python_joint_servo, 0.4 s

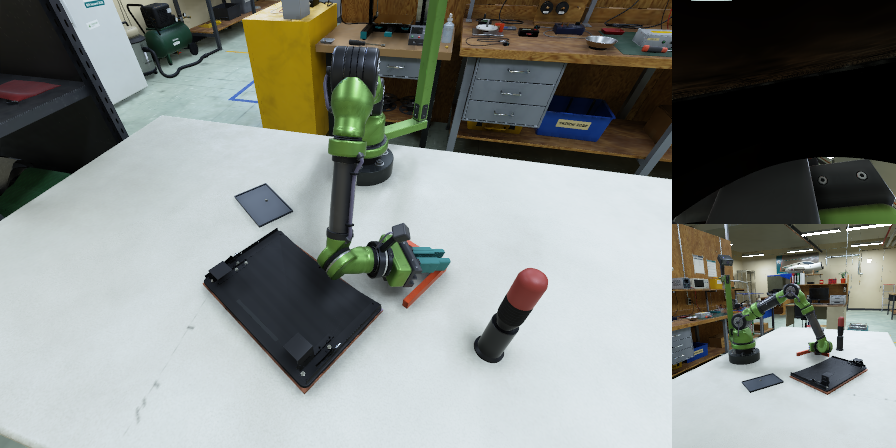R joints 37 57 -2 97 31 105 -9, 398 -69 37, 25 93 -28, -96 26 0, 14. Camera 678 -441 542, -65 33 -69, 47 88 -2
arm.servo_j([0.639, 0.989, -0.037, 1.692, 0.538, 1.824, -0.160])
arm.gripper.move(0.014)

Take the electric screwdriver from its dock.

arm.servo_j([0.681, 0.962, -0.039, 1.669, 0.470, 1.882, -0.153])
arm.gripper.move(0.021)
